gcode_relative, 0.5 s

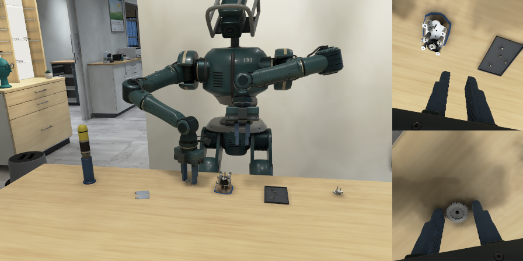R 447 -133 15, 0 0 -100, 50 87 0, 39. L 461 60 174, 31 2 -95, -7 100 0, 22. Base. Camera 1529 118 530, -94 -19 -28, -19 98 -3

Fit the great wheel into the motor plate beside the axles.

T1 G91 G1 X0.0 Y0.0 Z0.0 A0.0 B0.0 C0.0 S28.6
